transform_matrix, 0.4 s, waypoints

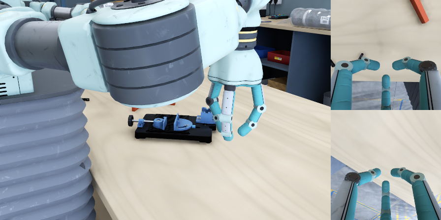R 405 -404 200, 0 1 -100, 17 -98 -1, 25, tips 0 -21 147, 18 10 146, -18 10 146. L 380 395 115, 1 0 -100, 53 -85 1, 29, tips 0 23 133, 19 -11 133, -19 -11 133. Base. Camera 47 -841 438, 43 84 -34, 89 -46 -1
right matrix: 0.985 0.173 -0.004 0.405 0.173 -0.985 0.005 -0.404 -0.003 -0.006 -1.000 0.200; gripper: 0.025; thumb: 0.000 -0.021 0.147; index: 0.018 0.010 0.146; middle: -0.018 0.010 0.146
left matrix: 0.849 0.529 0.012 0.380 0.529 -0.849 -0.004 0.395 0.008 0.010 -1.000 0.115; gripper: 0.029; thumb: 0.000 0.023 0.133; index: 0.019 -0.011 0.133; middle: -0.019 -0.011 0.133
base: 0.000 0.000 0.000

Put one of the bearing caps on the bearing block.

right matrix: 0.985 0.173 -0.004 0.405 0.173 -0.985 0.006 -0.404 -0.003 -0.006 -1.000 0.200; middle: -0.017 0.010 0.146
left matrix: 0.888 0.460 -0.002 0.345 0.460 -0.888 -0.004 0.480 -0.004 0.002 -1.000 0.106; thumb: 0.000 0.022 0.133; index: 0.019 -0.010 0.133
